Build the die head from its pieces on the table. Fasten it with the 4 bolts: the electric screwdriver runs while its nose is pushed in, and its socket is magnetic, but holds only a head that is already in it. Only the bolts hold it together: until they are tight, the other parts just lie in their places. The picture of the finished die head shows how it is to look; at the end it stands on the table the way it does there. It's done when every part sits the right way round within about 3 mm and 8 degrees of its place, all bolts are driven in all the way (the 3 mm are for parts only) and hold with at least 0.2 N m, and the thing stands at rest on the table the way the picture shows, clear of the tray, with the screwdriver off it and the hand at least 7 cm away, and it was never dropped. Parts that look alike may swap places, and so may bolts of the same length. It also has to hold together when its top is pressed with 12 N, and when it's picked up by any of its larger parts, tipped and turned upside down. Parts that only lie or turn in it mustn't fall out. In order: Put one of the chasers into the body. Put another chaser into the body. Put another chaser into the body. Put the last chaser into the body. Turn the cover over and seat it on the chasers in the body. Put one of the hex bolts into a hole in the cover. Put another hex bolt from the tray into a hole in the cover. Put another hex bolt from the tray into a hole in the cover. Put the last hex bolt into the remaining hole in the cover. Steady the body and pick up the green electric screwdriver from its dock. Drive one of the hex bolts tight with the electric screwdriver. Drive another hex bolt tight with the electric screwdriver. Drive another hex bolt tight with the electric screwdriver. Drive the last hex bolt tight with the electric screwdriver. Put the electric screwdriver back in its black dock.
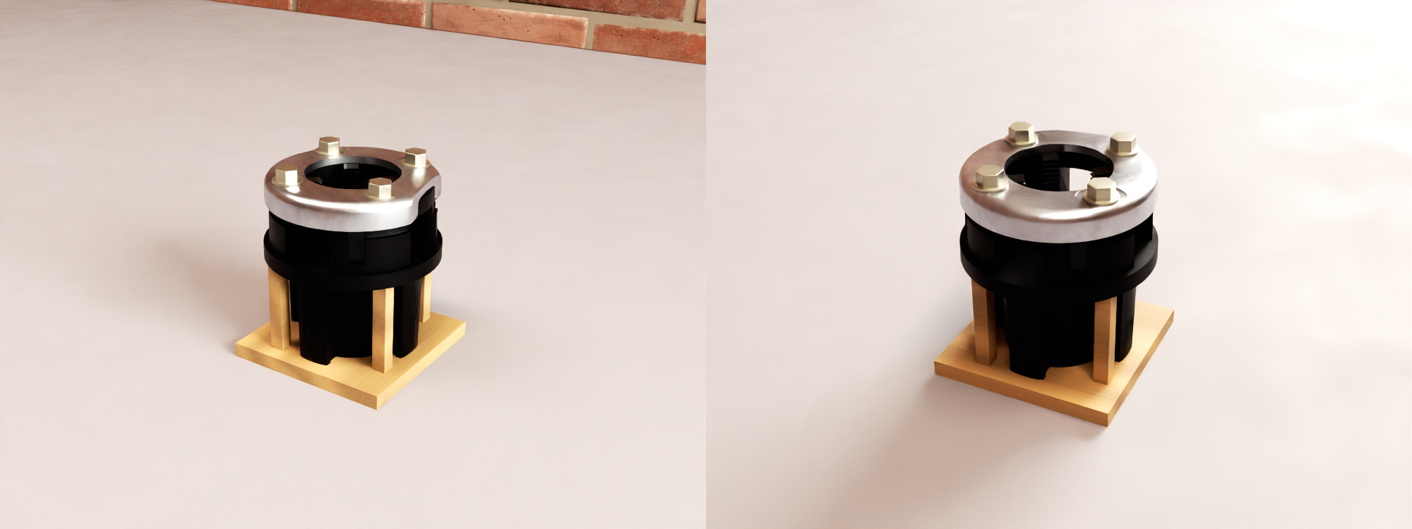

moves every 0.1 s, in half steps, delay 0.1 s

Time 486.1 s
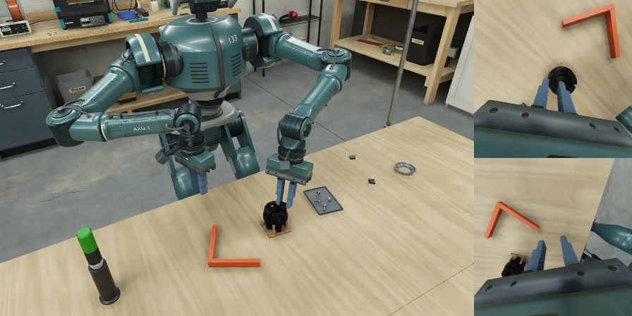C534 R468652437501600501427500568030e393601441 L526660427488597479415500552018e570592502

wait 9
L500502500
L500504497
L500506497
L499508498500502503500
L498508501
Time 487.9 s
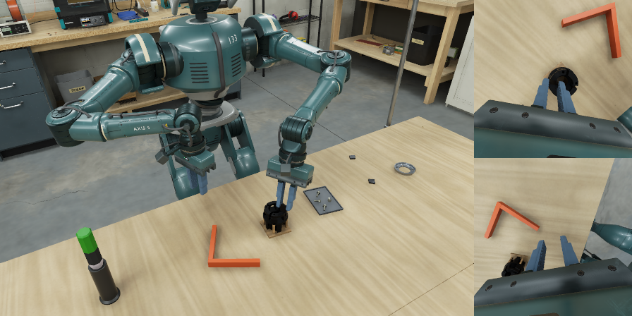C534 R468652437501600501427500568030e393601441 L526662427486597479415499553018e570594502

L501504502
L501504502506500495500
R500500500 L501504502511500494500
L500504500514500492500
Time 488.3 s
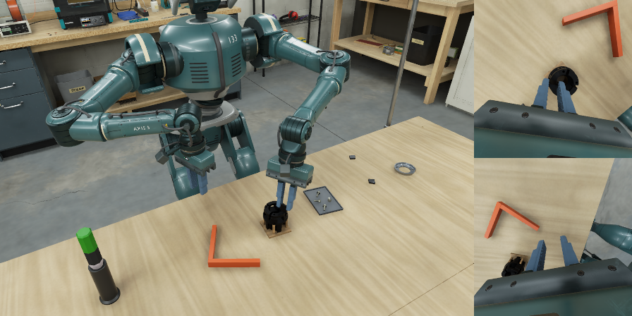C534 R468652437501600501427500568030e393601441 L526662427488598482415500553018e569593502

L500502500515500491500
L500502500515500491500
L500502500512500493500
L500502500509500493500
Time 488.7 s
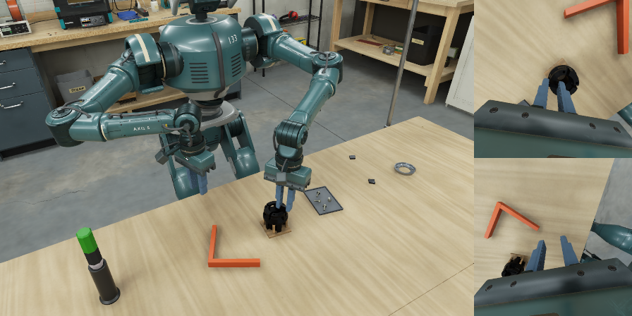C534 R468652437500600501427500568030e393601441 L526662427494599492415499553018e563593498

L500502500508500494500
L500502500506500495500
L500502500506500498500
L499504498505500496500
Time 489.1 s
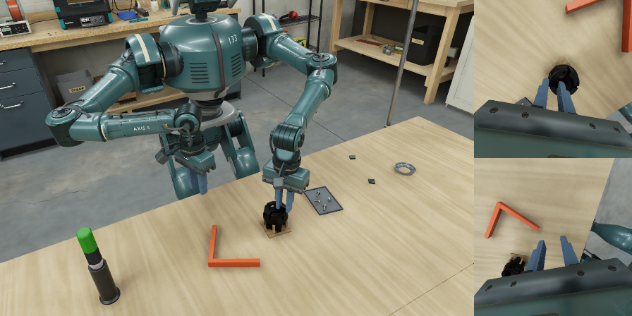C534 R468652437501600501427500568030e393601441 L526663427498600498415499553018e558593495

L499504498503502498500
L499506498
L499508498500502500500
L499512498500502500500
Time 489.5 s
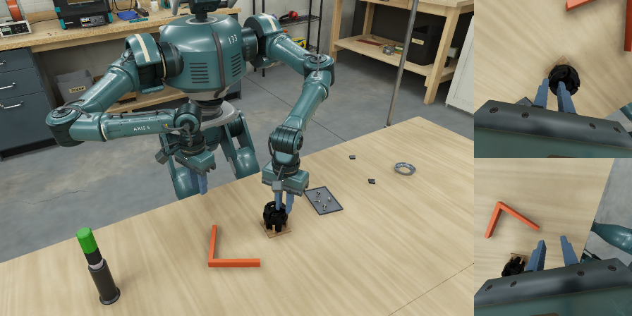C534 R468652437500600501427500568030e393601441 L526664427499600500416500554018e556594494

L499512498
L497508500
L496504501
L496506501
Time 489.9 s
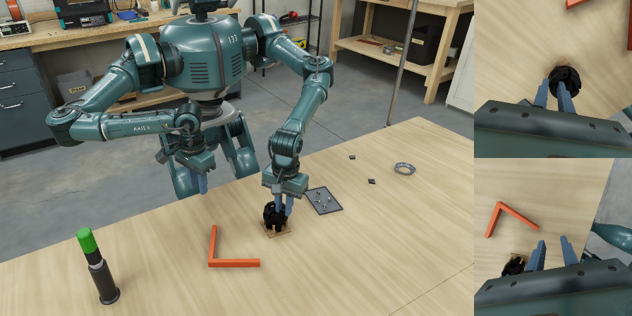C534 R468652437500600501427500568030e393601441 L526666427499600500416500555018e555595494

L497508500
L499508498
L499508498
L499510498
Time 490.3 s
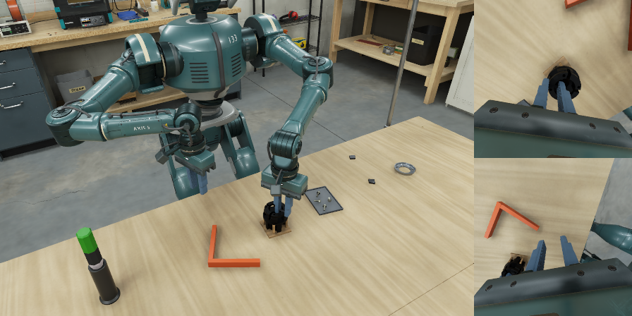C534 R468652437501600500427500568030e393601441 L525667427499600500416500555018e555595494

hold
L500512500
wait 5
L500510500
L500508500
L500506500500500500515
L500506500500500500506
hold
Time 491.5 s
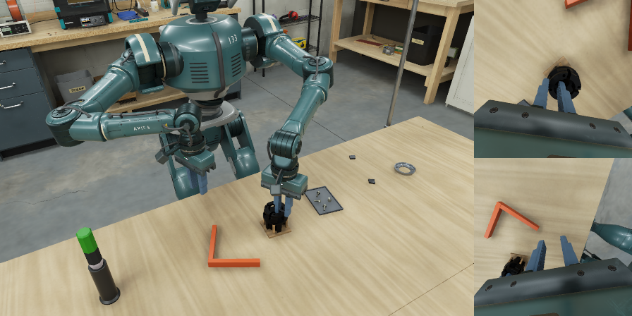C534 R468652437501600501427500568030e393601441 L525667427499600499416500555021e555595494

hold
hold
hold
L498500501
L496500501
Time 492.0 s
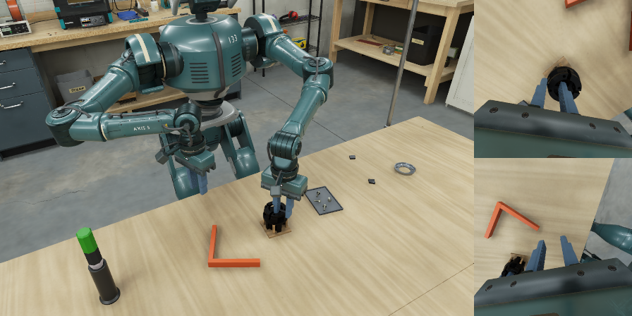C534 R468652437501600501427500568030e393601441 L525667427499600499416500555024e555596494

L496500501
L497498502
hold
L498498501
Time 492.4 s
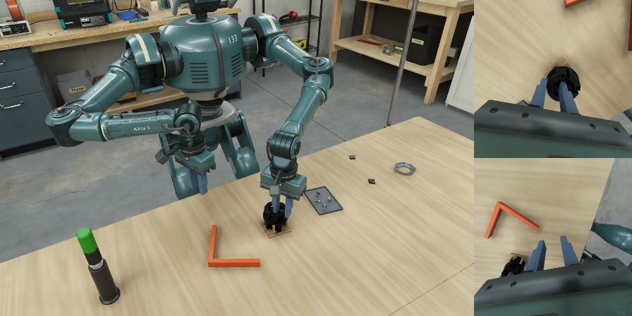C534 R468652437500600501427500568030e393601441 L525667427500600499416500555024e556595494

L500494500
L499486498
L502476499
L503470498
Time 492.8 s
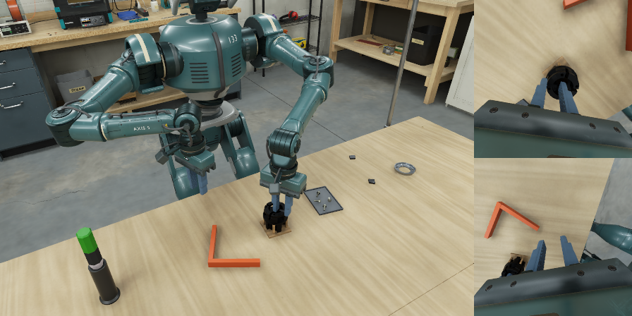C534 R468652437501600501427500568030e393601441 L525664427499600499416500555024e556594494

L504468499
L502468499
L500476500
L500490503
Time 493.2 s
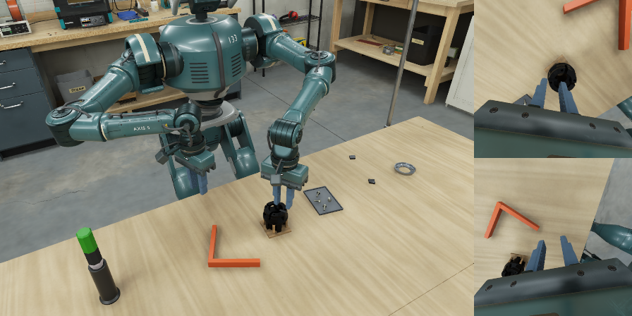C534 R468652437501600501427500568030e393601441 L525658427499600499416500555024e557591494

L501498502
hold
hold
hold
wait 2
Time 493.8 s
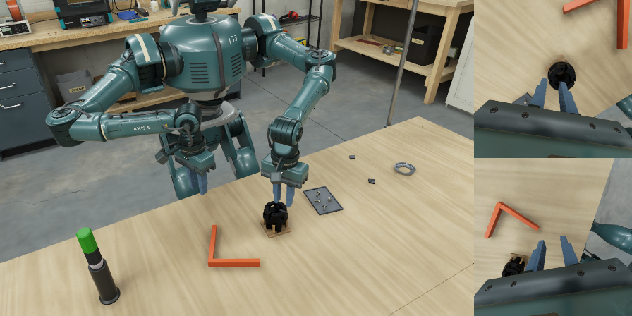C534 R468652437501600501427500568030e393601441 L525658427499600499416500555024e557590494

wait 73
L500498500500500503500
L505490504499494511500
L512484509496488524508
L522490518492478542500
L530500525489470557500e599532572
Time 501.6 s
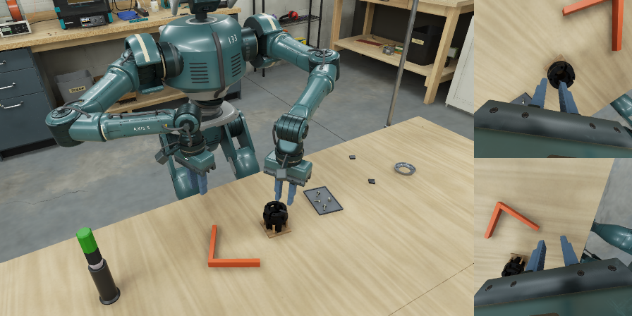C534 R468652437501600501427500568030e393601441 L526656428491600498414494551027e562591497

Re500492497 L534506524488462563500
L534504521489458561500
L535502519490456559500
L538500516490454556500
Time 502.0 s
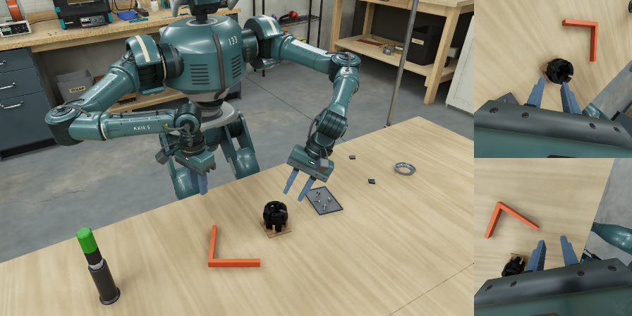C534 R468652437501600500427500568030e393600440 L533657433454587482414460530032e581600513

L542500518492450555500
L542500518494450551500
L541500517496450546500
L539502515496452544500
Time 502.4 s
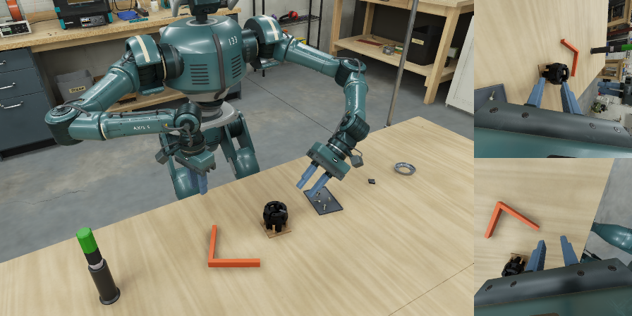C534 R468652437501600501427500568030e393600440 L542657437434560454432427502032e592613537

L541500514499452541500
L542500515501450540500
L542500515501452537500
L543504517501452534500
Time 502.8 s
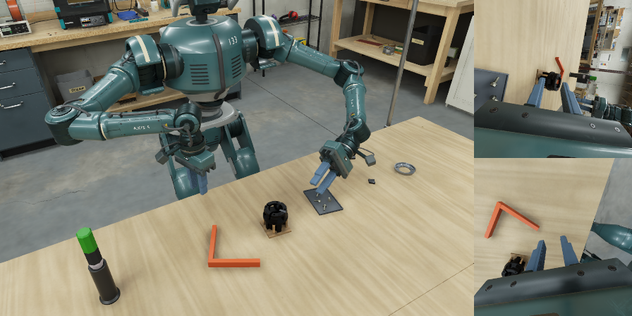C534 R468652437501600501427500568030e393600440 L551657440440540431459410483032e594618552

L545504516503454530500
L542502515505454529500
L539504515505454529500
L539508518506454528500
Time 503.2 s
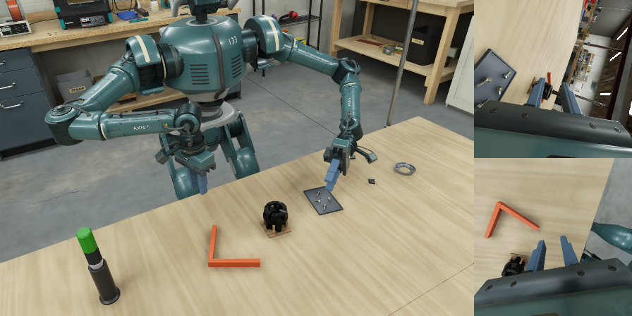C534 R468652437501600501427500568030e393600440 L560657444459531414489405471032e595619563

L540508519508454527500
L542506518510454525500
L543506520513454523500
L546508523514454522500
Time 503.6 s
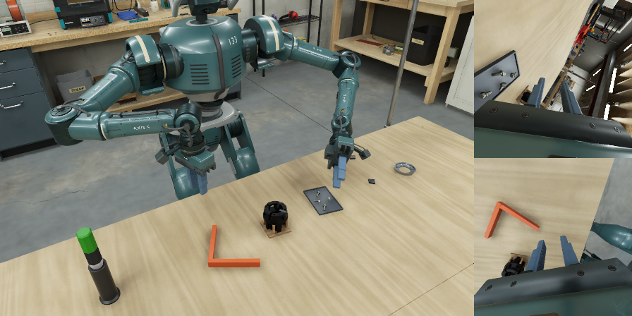C534 R468652437501600501427500568030e393600440 L568659448484531407518408466032e598612566

L551510526519454521500
L551514526523454520500
L554514527528452519500
L552516531530452520500
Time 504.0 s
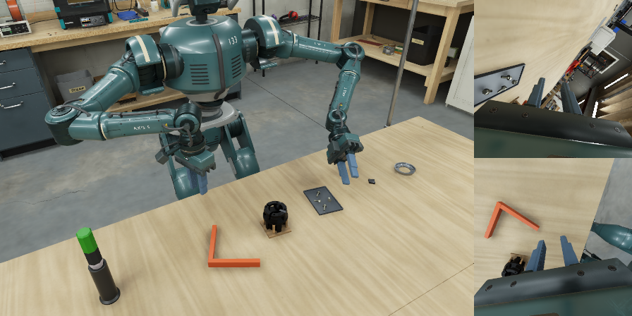C534 R468652437500600501427500568030e393600440 L579661453510544411544418464032e599605565

L553518535536454520500
L549520538542456521500
L547518537546456523500
L544518537548458526500
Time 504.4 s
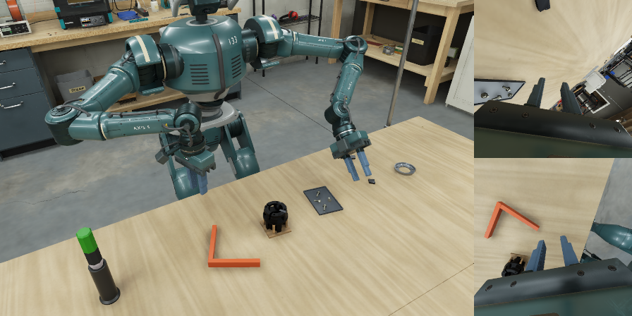C534 R468652437500600501427500568030e393600440 L588664459527565429564433462032e600600563

L541518537549460530500
L538516536550462535500
L533512535549462540500
L526512533544464544500
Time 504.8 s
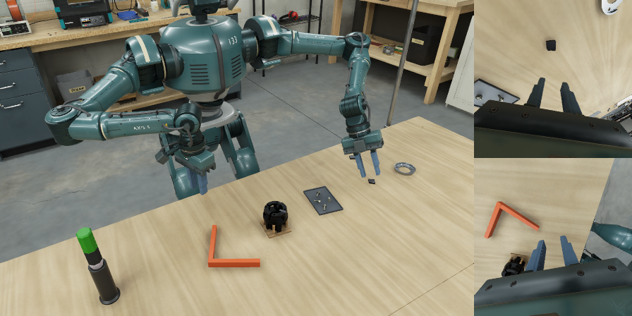C534 R468652437500600501427500568030e393600440 L598668468524593470589467467032e600595554

L518516529538470539500
L513524523530478530500
L505532514519486518500
L502540506509494508500
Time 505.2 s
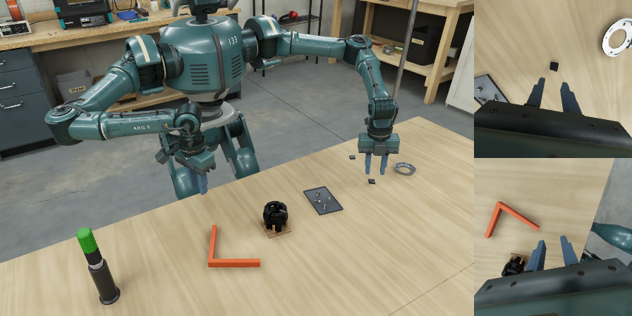C534 R468652437501600501427500568030e393600440 L602671473504600496598496480032e599596548

L500534503
L501524502
L500512500
L500504500
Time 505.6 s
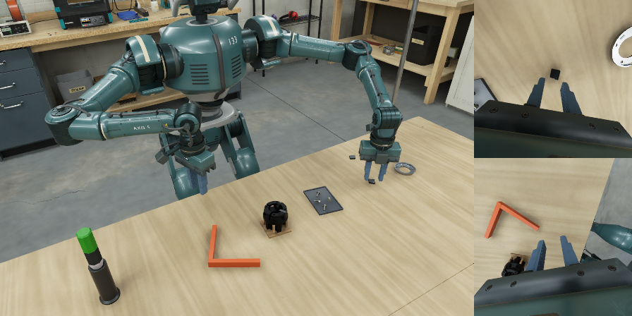C534 R468652437501600501427500568030e393600440 L602678474500600500599500483032e598600545

hold
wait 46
L500502500500498500500
hold
L500506500
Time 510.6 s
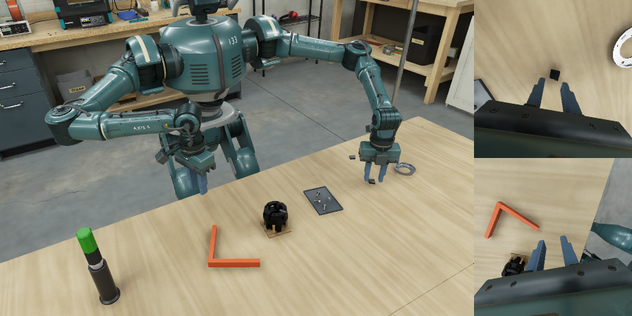C534 R468652437501600501427500568030e393600440 L602678474500600500599500483032e598600545

L499510498
L499512498
L500512500
L503512500
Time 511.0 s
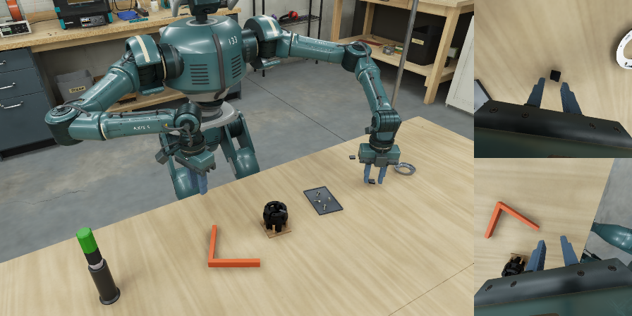C534 R468652437501600501427500568030e393600440 L602680474500600500599500484032e598601545

L503512500500498500500
L500510500
L500510500
L500508500
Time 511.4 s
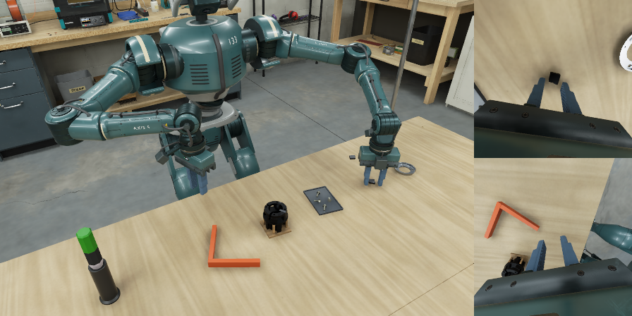C534 R468652437501600501427500568030e393600440 L602682474500600500599500484032e597602544

L500500500500500500477
hold
hold
hold
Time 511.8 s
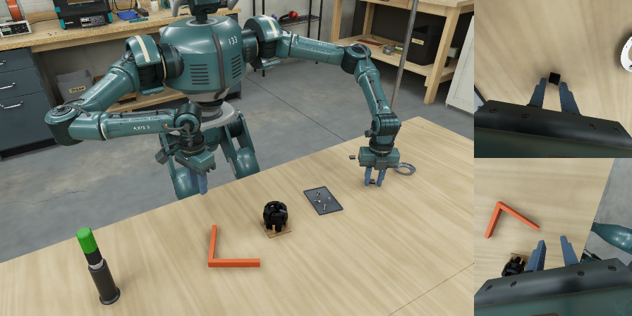C534 R468652437500600501427500568030e393600440 L602683474500600500599500485022e597602544

hold
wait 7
R503498500502500499505 L498498501
R512492499505506491500 L498488501
R524482499513512477500 L497472500500498500500
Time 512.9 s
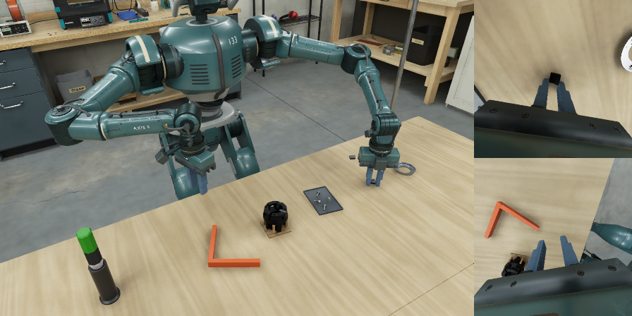C534 R468652437501600501427500568033e393600440 L602683474500600500599500484018e597602545

R542470498523522462497 L490454497500494500500
R556460497533528451500 L479444493498488504500
R563454497539530449500 L454448483496472511500
R562458495539528452500 L425462475496456518500
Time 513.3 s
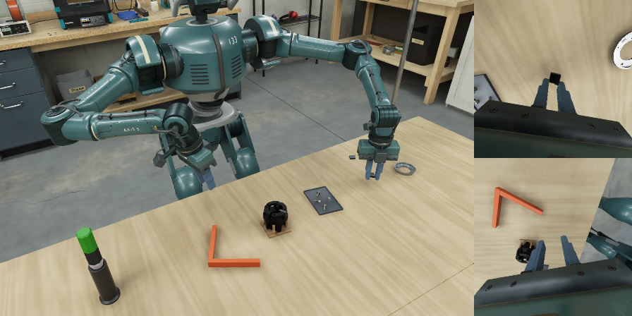C534 R476647437526595514438505578032e388601442 L600674473499600499599501489018e598599546

R554472498533522461500 L401472468496444524500e497496487
R544490501525516473500 L393478467495438526500
R535510509513508485500 L390480466499436528500
R527522512 L391482468502436532500
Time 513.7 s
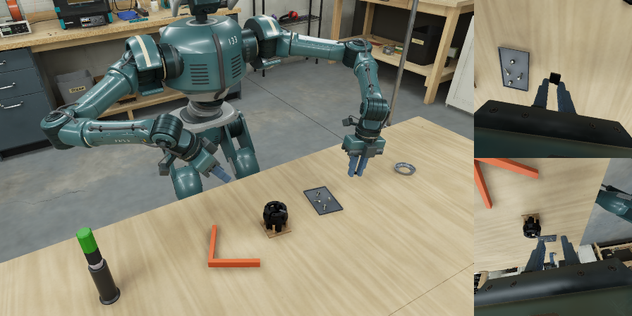C534 R488641437556578529454500589032e387606444 L579667466483598492593518532018e598599544

R519522511500500497500 L392482465503438533500e494506479
R512516506e506502498 L391480463506438534500
R505508504 L391480463509440534500
L391480463511440534500
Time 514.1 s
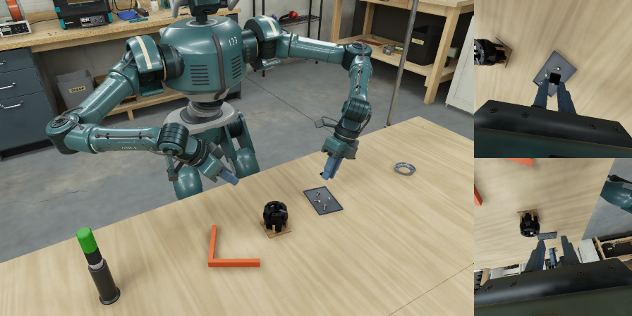C534 R492645439557576530454500589032e389608444 L559663460468594485568533565018e596599540

L393482467514440537500
L396480467517442538500
L396478467518444539500
L392478465521446540500
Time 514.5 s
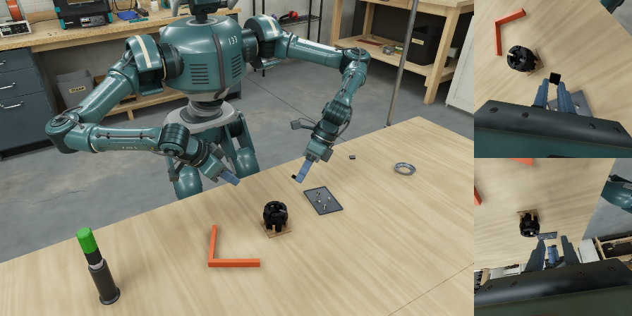C534 R492645439557576530454500589032e389607443 L534659452451584477520537591018e592603531

L389476465522448541500e474512457
L389476465525450542500
L395476465526454540500
L403478466526458540500
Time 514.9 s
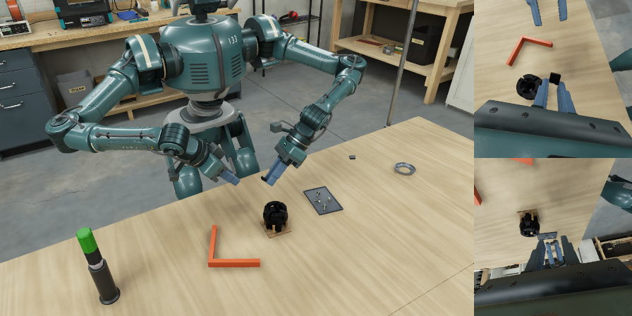C534 R492645439557576530454500589032e389607443 L511654444438572470476519595018e586606522

L426484476519468531500
L452490487513478520500e484504479
L478496494506490511500
hold
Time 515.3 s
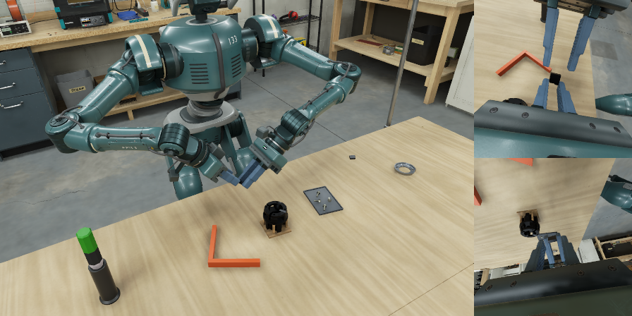C534 R492645439557576530454500589032e389607443 L497651440431564465455500589018e582608517

L500500500
hold
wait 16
R503502500
R504506502
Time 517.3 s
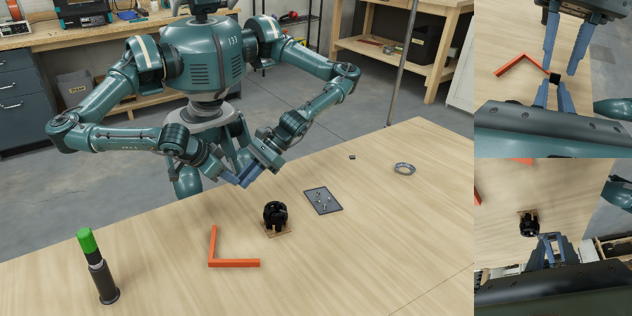C534 R492645439557576530454500589032e389607443 L497651440431563465454500589018e582608517

R507512502501500502500
R508514504
R507512502500502503500
R506508501
